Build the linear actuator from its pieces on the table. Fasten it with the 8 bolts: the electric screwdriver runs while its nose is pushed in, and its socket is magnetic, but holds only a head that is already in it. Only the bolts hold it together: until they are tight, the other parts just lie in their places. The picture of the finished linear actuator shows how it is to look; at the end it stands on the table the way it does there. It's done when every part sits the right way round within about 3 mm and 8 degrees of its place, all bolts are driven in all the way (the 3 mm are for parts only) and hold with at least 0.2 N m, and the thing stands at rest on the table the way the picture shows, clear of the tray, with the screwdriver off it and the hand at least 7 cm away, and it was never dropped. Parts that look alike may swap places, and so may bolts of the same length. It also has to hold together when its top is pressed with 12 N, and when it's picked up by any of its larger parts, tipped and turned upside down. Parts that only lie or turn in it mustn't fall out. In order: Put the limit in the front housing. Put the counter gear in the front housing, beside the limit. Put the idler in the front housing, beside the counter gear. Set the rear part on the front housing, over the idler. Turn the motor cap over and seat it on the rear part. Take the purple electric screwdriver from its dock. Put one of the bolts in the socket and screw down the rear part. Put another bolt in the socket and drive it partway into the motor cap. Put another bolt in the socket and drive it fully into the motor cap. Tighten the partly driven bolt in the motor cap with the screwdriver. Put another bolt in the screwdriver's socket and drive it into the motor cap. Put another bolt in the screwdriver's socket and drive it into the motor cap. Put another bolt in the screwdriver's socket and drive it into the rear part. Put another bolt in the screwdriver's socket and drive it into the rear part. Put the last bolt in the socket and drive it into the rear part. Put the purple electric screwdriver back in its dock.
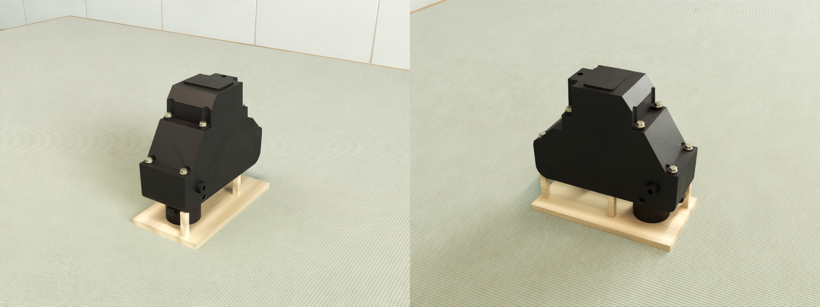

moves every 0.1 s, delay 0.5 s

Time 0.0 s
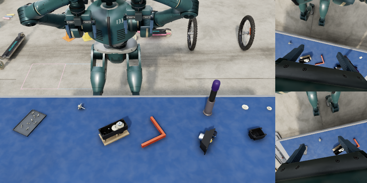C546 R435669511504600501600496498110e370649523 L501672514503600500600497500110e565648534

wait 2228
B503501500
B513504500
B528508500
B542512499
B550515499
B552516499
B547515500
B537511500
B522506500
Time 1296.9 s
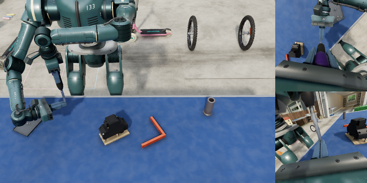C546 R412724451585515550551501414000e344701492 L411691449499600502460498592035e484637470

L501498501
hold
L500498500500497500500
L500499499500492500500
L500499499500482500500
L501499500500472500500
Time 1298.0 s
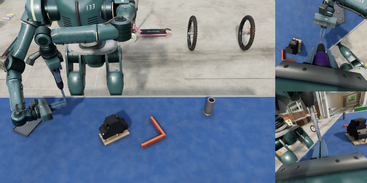C546 R412723451585514550551501414002e344701492 L412691450498600501443498582035e484637470

L501500500500464500500
L500499499500471500500
L500499500500482500500
L500499500500497500500
L500500500500510500500
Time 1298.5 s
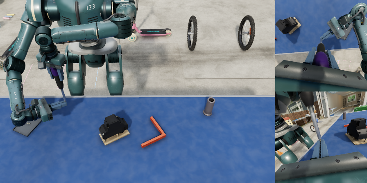C546 R412724451585514550551501414002e344701492 L413691450497600500405498532035e485634471

L500499500500511500500
hold
hold
L500499500500501500500
hold
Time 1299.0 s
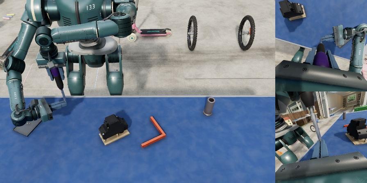C546 R412723451585514550551501414002e344701492 L414691451498600499400497493035e485632471

hold
hold
hold
hold
hold
hold
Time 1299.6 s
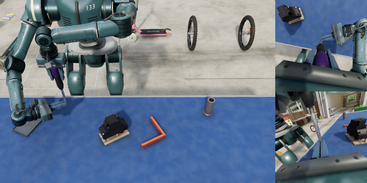C546 R412723451585514550551501414002e344701492 L414691451497600499400497501035e485633471

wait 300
R500500500500501500514
R500500500500501500508
hold
hold
hold
R499500499 L500498501
R496500497 L500495500
R490500494 L504489499500501500500
R486501491502502500500 L510485497500503500500
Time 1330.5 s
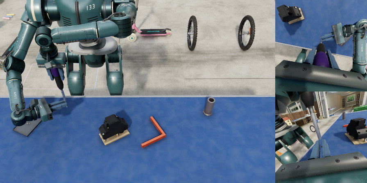C546 R412723451586514549550501413009e344701493 L414691451497600499400497501035e485633471

R488501491505506500500 L521488492500506500500
R492500493507510500500 L531493486500510500500
R496500495509513501500 L539496483500512500500
R499500496511514501500 L542497482500512500500
R500500496512515500500 L543498483500513500500
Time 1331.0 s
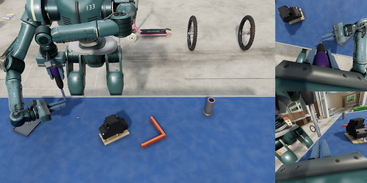C546 R410724450586514549550501413009e344700492 L414689450498600499400498502035e485632471

R499500496511515500500 L544498484500513499500
R499501496511514500500 L544499484500512499500
R499501496511514500500 L544499484500513500500
R499501496511515500500 L544499485500513500500
R497501497511515500500 L545499486500513500500
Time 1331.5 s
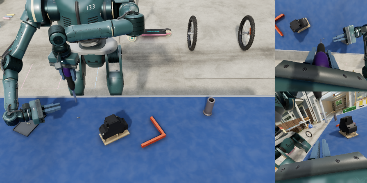C546 R406724446594509534533514407009e339702497 L431685443497600499402497520035e499632472

R497501497510514500500 L544499485500513500500
R498502496510514500500 L543499484500512500500
R498502496511515500500 L540501485500511499500
R497502497511515500500 L533504488500510499500e514502508
R496502497511514500500 L522509492500507500500
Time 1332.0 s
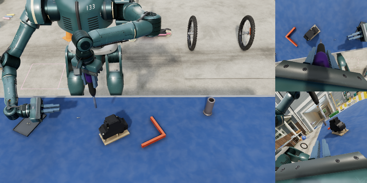C546 R405724443600504508506535406009e331706508 L455685433498600500410498543035e516635476

R495503498511514501500 L512511496500504500500
R493504498511514501500 L505509498
R490504498512514502500 L500503499
R488506499512513502500
R488506500512513502500
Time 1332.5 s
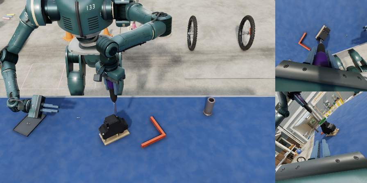C546 R404726440599505484484551416009e324707519 L476686425498600501421498561035e527638481

R488506500512513502500 L500499500
R487506499512513502500
R487507498512513503500
R487506498512513503500
R487505499513513502500
